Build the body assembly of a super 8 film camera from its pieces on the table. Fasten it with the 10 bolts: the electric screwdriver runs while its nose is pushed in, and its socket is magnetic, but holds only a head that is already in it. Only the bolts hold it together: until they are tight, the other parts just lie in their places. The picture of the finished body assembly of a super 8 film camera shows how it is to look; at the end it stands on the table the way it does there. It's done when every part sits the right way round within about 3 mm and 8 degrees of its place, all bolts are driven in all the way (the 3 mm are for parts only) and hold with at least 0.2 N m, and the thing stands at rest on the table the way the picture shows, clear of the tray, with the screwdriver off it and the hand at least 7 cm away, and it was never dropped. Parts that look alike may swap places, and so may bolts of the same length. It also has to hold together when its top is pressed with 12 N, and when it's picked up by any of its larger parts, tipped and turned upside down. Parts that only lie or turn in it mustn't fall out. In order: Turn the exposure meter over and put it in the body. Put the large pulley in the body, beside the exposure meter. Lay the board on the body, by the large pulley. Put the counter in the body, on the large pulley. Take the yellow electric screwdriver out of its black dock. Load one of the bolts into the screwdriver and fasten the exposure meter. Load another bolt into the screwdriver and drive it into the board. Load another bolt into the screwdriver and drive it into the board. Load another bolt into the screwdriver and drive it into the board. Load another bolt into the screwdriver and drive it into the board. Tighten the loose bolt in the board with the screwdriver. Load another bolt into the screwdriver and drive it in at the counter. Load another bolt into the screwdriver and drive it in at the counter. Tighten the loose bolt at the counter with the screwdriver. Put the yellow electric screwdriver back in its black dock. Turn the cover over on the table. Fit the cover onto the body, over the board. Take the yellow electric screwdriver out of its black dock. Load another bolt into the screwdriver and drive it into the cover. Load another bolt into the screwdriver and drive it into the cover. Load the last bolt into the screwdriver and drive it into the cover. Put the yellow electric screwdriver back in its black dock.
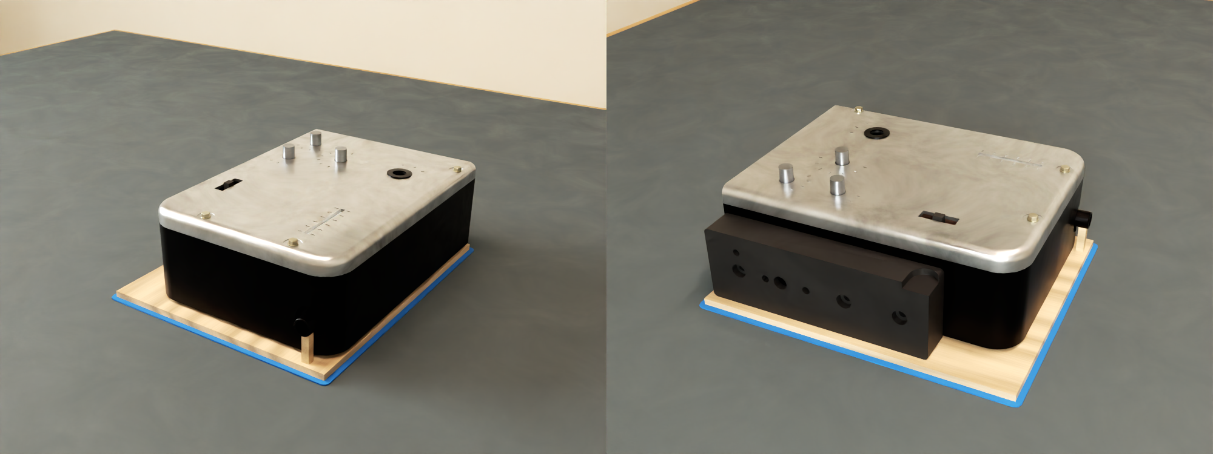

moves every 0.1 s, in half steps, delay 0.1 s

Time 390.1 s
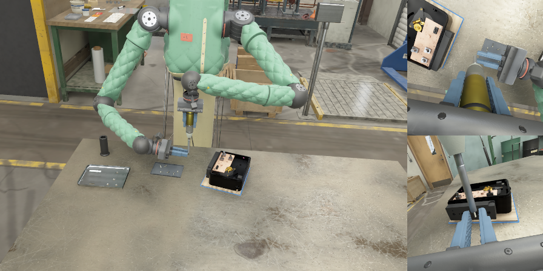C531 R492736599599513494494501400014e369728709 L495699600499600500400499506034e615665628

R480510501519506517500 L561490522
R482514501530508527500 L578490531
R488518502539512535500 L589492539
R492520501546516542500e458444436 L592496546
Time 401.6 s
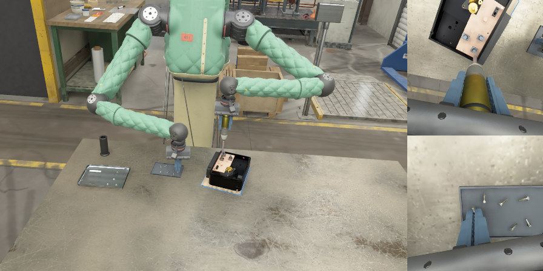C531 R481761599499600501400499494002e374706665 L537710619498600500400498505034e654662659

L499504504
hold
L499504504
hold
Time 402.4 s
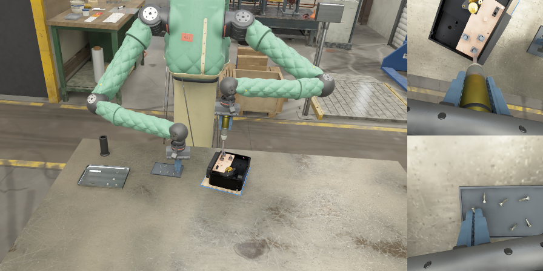C531 R481761599499600500400499494002e374706665 L537711619498600500400498505034e654663660

L499504504
hold
hold
hold
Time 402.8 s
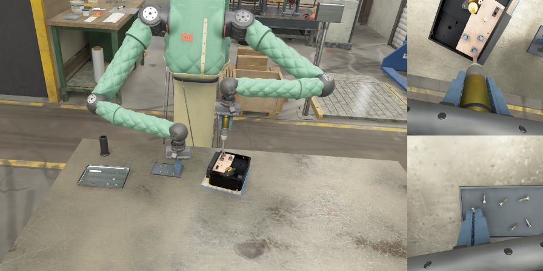C531 R481761599499600501400499494002e374706665 L537711619498600500400498505034e655663660

L497506504
hold
hold
hold
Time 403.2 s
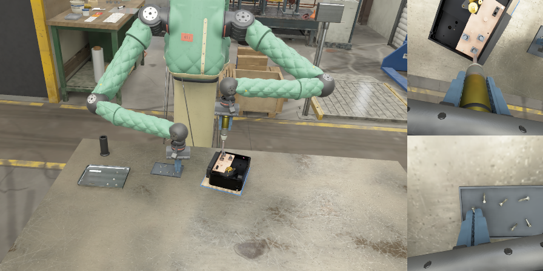C531 R481761599499600501400499494002e374706665 L537711619498600500400498505034e654663660

L500504502
hold
L499506504
hold
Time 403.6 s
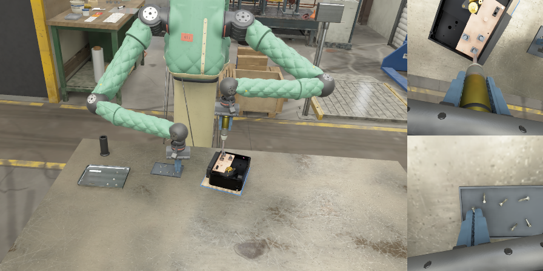C531 R481761599499600500400499494002e374706665 L537711619498600500400498505034e655663660

hold
hold
hold
hold
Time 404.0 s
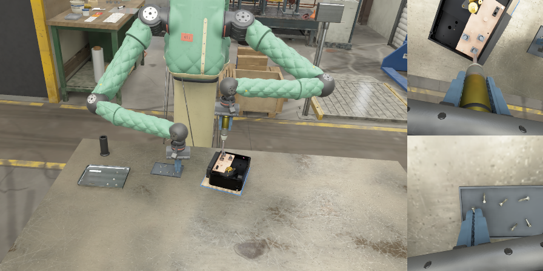C531 R481761599499600500400499494002e374706665 L537711619498600500400498505034e655663660

hold
hold
hold
hold
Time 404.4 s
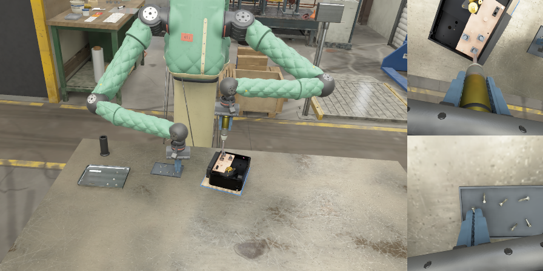C531 R481761599499600501400499494002e374706665 L537711619498600500400498505034e655663660

hold
hold
hold
hold
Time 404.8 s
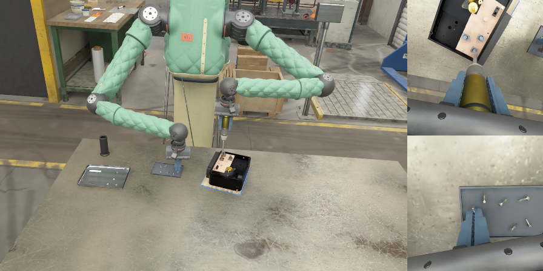C531 R481761599499600501400499494002e374706665 L537711619498600500400498505034e655663660

hold
hold
hold
hold
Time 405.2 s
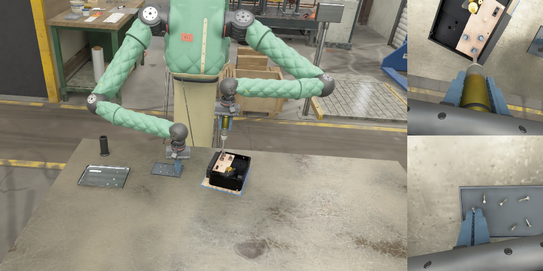C531 R481761599499600501400499494002e374706665 L537711619498600500400498505034e655663660

hold
hold
hold
hold
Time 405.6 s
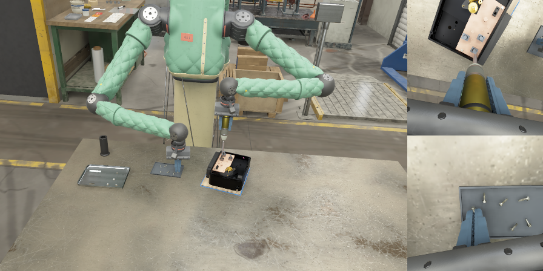C531 R481761599499600501400499494002e374706665 L537711619498600500400498505034e655663660

hold
hold
hold
hold
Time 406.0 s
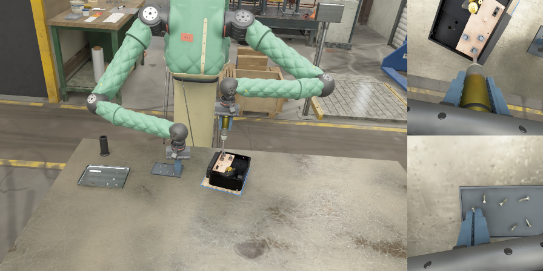C531 R481761599499600501400499494002e374706665 L537711619498600500400498505034e655663660

hold
hold
hold
hold
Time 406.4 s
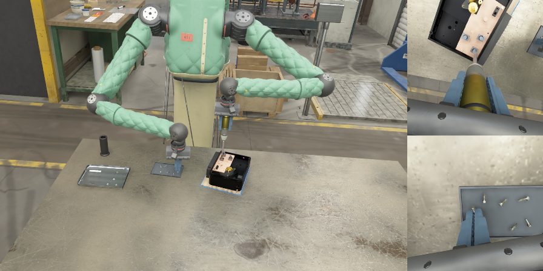C531 R481761599499600501400499494002e374706665 L537711619498600500400498505034e655663660

hold
hold
hold
hold
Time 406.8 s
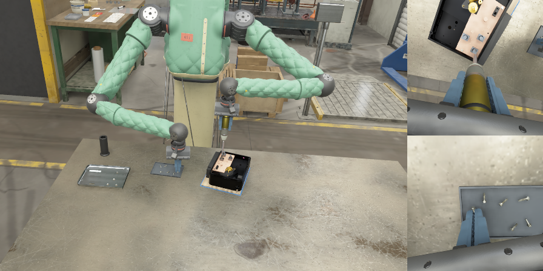C531 R481761599499600501400499494002e374706665 L537711619498600500400498505034e655663660

hold
hold
hold
hold
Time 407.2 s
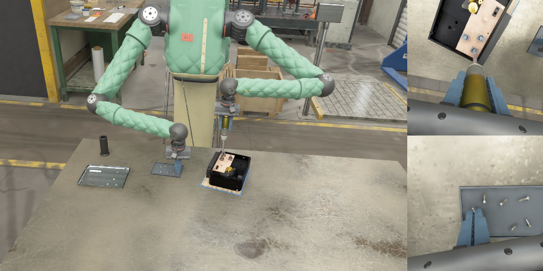C531 R481761599499600501400499494002e374706665 L537711619498600500400498505034e655663660

hold
hold
hold
hold
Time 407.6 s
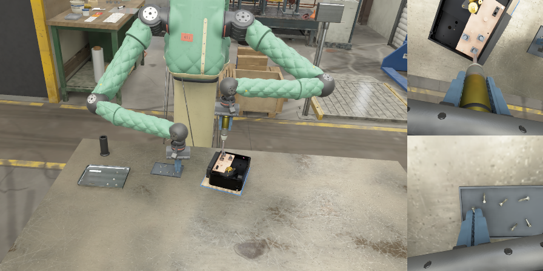C531 R481761599499600501400499494002e374706665 L537711619498600500400498505034e655663660

hold
hold
hold
hold
